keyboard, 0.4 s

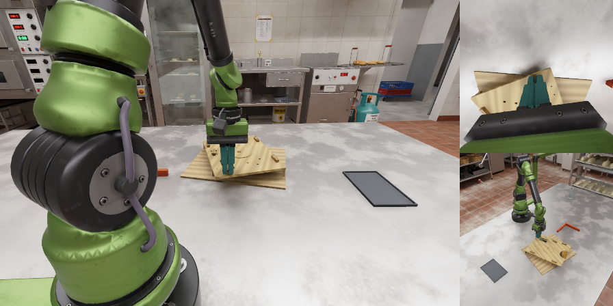R -9 265 475, 0 100 -5, -100 0 -4, 5. Camera 314, -1 43 90, 100 1 0

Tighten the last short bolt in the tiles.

> a1 w1 e15 z2
